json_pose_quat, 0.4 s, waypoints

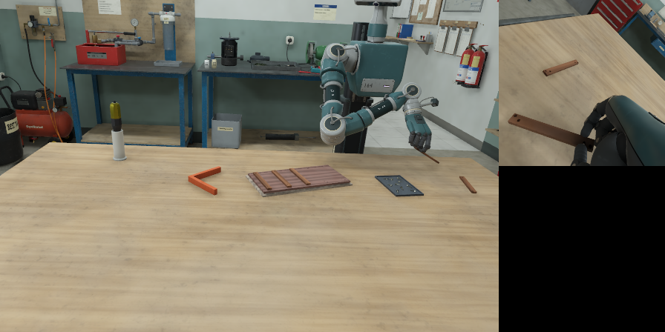R 366 120 59, 0 -1 -100, 99 15 0, 3, tips 18 35 106, 18 60 107, 7 45 63, -10 44 56, -22 42 51. Base. Camera 1691 -547 527, -92 3 -38, 1 100 4
{"arm": {"position": [0.366, 0.120, 0.059], "rotation": [0.003, 0.652, 0.759, -0.002], "gripper": 0.003, "thumb": [0.018, 0.035, 0.106], "index": [0.018, 0.060, 0.107], "middle": [0.007, 0.045, 0.063], "ring": [-0.010, 0.044, 0.056], "little": [-0.022, 0.042, 0.051]}, "base": [0.000, 0.000, 0.000]}

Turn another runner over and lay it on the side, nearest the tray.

{"arm": {"position": [0.393, 0.120, 0.089], "rotation": [0.150, 0.530, 0.829, -0.094], "gripper": 0.000, "thumb": [0.018, 0.040, 0.104], "index": [0.019, 0.056, 0.105], "ring": [-0.010, 0.044, 0.055], "little": [-0.021, 0.042, 0.051]}}
